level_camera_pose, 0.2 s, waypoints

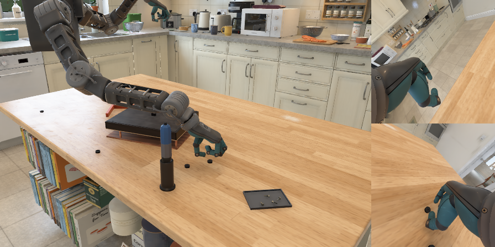R 79 501 906, 4 100 -1, 99 -4 -11, 15, tips 18 26 107, 17 68 108, 7 44 74, -10 41 66. L -149 133 1893, 0 100 0, -94 0 -33, 16, tips 17 -25 107, 17 -69 107, 6 -43 74, -10 -41 66. Base. Camera 521, 0 38 92, 100 1 0
R520625477504600499599496489015t500500500i500500500m500500500r500500500 L463533723500600500406500467016t500500500i500500500m500500500r500500500 B500500500

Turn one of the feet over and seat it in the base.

R520626477504600499599496489015t500501500i500499500r500500499 Lm500500499
